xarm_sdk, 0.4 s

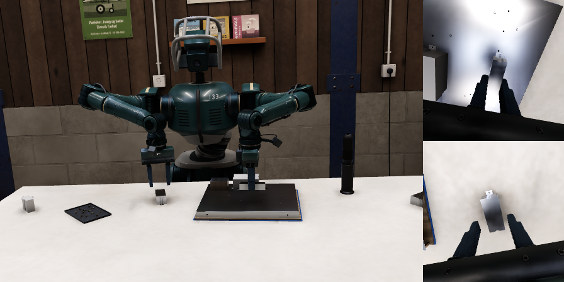R 445 -114 827, 0 0 -100, 26 -97 0, 48. L 540 203 843, -1 0 -100, 100 -5 -1, 20. Base. Camera 1863 202 1279, -97 -9 -21, -8 100 -5
right.set_servo_cartesian([444.5, -113.9, 827.1, 180.0, -0.1, 15.0])
right.set_gripper_position(372)
left.set_servo_cartesian([540.0, 202.6, 843.2, -179.6, 0.1, 86.9])
left.set_gripper_position(152)
base.move(0.0, 0.0, 0.0)

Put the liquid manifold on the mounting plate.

right.set_servo_cartesian([444.3, -114.1, 827.1, 180.0, -0.1, 15.0])
left.set_servo_cartesian([540.2, 203.8, 822.4, -179.7, 0.1, 87.0])
left.set_gripper_position(68)
